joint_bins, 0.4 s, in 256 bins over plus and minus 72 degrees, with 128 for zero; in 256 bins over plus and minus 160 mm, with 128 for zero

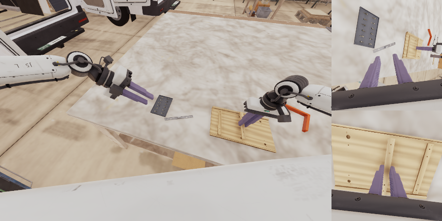R joints 25 81 -42 108 -103 77 -132, 365 -436 43, 1 1 -100, 39 92 1, 15. L joints 99 43 -114 98 -45 40 -151, 473 39 171, 0 -71 -71, 0 -71 71, 34. Torso joints 355. Base. Camera 141 -8 553, 56 -6 -82, -11 -99 0

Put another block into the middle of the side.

127 128 127 127 127 126 128 0 128 128 128 128 128 128 128 67 128 128 128 128
